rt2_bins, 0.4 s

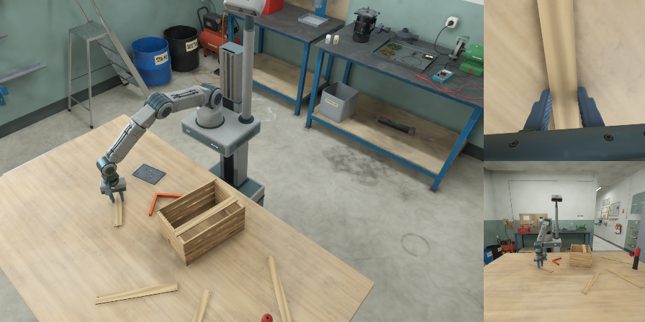R 706 -19 19, 0 0 -100, 79 -61 0, 32. Base. Camera 1237 1144 1351, -58 -45 -68, -63 78 2

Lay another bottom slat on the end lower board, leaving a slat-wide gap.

0 121 146 173 128 128 152 255 128 128 128
